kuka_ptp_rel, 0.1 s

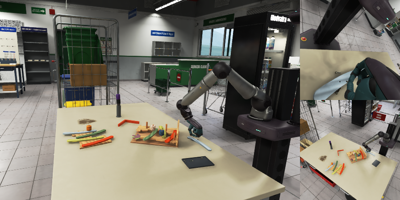R joints 10 57 -33 91 -143 -80 -17, 403 -184 28, 12 6 -99, -70 71 -4, 0, tips 18 41 106, 19 54 107, 7 45 63, -10 43 56, -22 41 51. Torso joints 643. Base. Camera 1181 916 573, -37 -90 -22, -93 37 3

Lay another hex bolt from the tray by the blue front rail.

PTP_REL {A1 1.33, A2 -1.03, A3 0.51, A4 1.47, A5 1.91, A6 0.88, A7 -1.71}
SET_middle({middle_x 0.0, middle_y -0.8, middle_z 1.0})
